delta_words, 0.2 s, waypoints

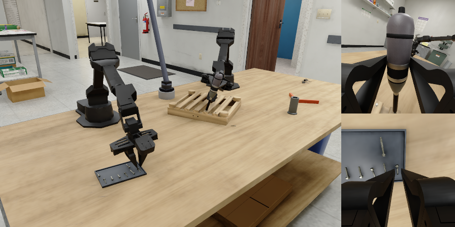R -106 484 744, 10 99 6, 85 -11 51, 11. L 203 334 1156, -26 -2 -96, -93 -27 26, 35. Camera 512, 0 37 93, 100 0 0

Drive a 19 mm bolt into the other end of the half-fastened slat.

R right 0 L right 0 tipaway 0 close 10
